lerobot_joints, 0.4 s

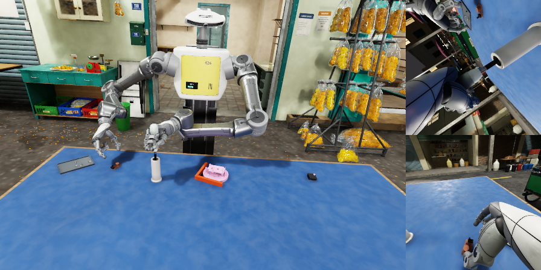R joints -20 59 -9 129 27 -44 83, 478 -399 76, 25 53 -81, 88 -48 -4, 43, tips 12 10 131, 17 92 132, 7 47 80, -11 43 71. L joints 56 19 -82 100 -26 -54 1, 630 -162 197, 99 0 -15, 2 100 9, 0, tips 19 -51 133, 17 -65 134, 7 -41 79, -10 -36 71. Torso joints 713. Base. Camera 1391 39 628, -90 -1 -43, -3 100 5
{"right_j1.pos": -19.5, "right_j2.pos": 59.1, "right_j3.pos": -8.6, "right_j4.pos": 128.9, "right_j5.pos": 27.4, "right_j6.pos": -43.8, "right_j7.pos": 83.2, "right_grip.pos": 42, "right_thumb_x.pos": 12.2, "right_thumb_y.pos": 10.1, "right_thumb_z.pos": 131.3, "right_index_x.pos": 16.6, "right_index_y.pos": 91.5, "right_index_z.pos": 132.3, "right_middle_x.pos": 6.6, "right_middle_y.pos": 47.3, "right_middle_z.pos": 80.4, "right_ring_x.pos": -10.6, "right_ring_y.pos": 43.2, "right_ring_z.pos": 71.3, "left_j1.pos": 55.8, "left_j2.pos": 19.1, "left_j3.pos": -82.0, "left_j4.pos": 100.0, "left_j5.pos": -26.2, "left_j6.pos": -54.2, "left_j7.pos": 1.3, "left_grip.pos": 0, "left_thumb_x.pos": 18.8, "left_thumb_y.pos": -51.3, "left_thumb_z.pos": 132.6, "left_index_x.pos": 17.3, "left_index_y.pos": -65.1, "left_index_z.pos": 133.9, "left_middle_x.pos": 7.1, "left_middle_y.pos": -41.1, "left_middle_z.pos": 79.1, "left_ring_x.pos": -9.8, "left_ring_y.pos": -36.2, "left_ring_z.pos": 71.5, "t1.pos": 713.4, "forward.pos": 0.0, "left.pos": 0.0, "turn_left.pos": 0.0}

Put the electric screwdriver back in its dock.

{"right_j1.pos": -19.5, "right_j2.pos": 59.1, "right_j3.pos": -8.6, "right_j4.pos": 128.8, "right_j5.pos": 27.3, "right_j6.pos": -43.8, "right_j7.pos": 83.1, "right_grip.pos": 42, "right_thumb_x.pos": 12.4, "right_thumb_y.pos": 9.6, "right_thumb_z.pos": 131.2, "right_index_x.pos": 16.5, "right_index_y.pos": 91.8, "right_index_z.pos": 132.6, "right_middle_x.pos": 6.6, "right_middle_y.pos": 47.3, "right_middle_z.pos": 79.8, "right_ring_x.pos": -10.6, "right_ring_y.pos": 43.2, "right_ring_z.pos": 70.9, "left_j1.pos": 52.5, "left_j2.pos": 18.4, "left_j3.pos": -83.0, "left_j4.pos": 95.8, "left_j5.pos": -31.3, "left_j6.pos": -50.9, "left_j7.pos": 4.5, "left_grip.pos": 0, "left_thumb_x.pos": 18.8, "left_thumb_y.pos": -53.6, "left_thumb_z.pos": 131.8, "left_index_x.pos": 17.4, "left_index_y.pos": -63.4, "left_index_z.pos": 133.4, "left_middle_x.pos": 6.6, "left_middle_y.pos": -42.7, "left_middle_z.pos": 74.0, "left_ring_x.pos": -10.1, "left_ring_y.pos": -40.7, "left_ring_z.pos": 65.9, "t1.pos": 714.0, "forward.pos": 0.0, "left.pos": 0.0, "turn_left.pos": 0.0}
